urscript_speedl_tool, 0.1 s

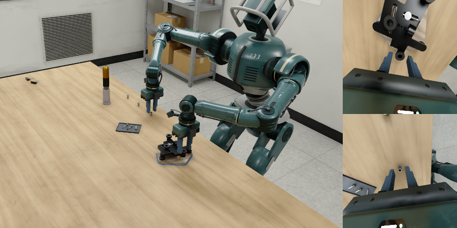R -47 913 1717, 0 100 0, 79 0 62, 29. L 107 872 1311, 0 100 0, 78 0 63, 39. Base. Camera 948, 3 48 88, 100 -6 0

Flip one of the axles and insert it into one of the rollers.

speedl(in_tool([-0.002, 0.001, 0.031, 0.00, 0.00, 0.00]), a=5) # right
rq_move(189) # right
speedl(in_tool([0.000, 0.001, -0.053, 0.00, 0.00, 0.00]), a=5) # left
rq_move(165) # left
set_base([0.000, 0.000, 0.00])
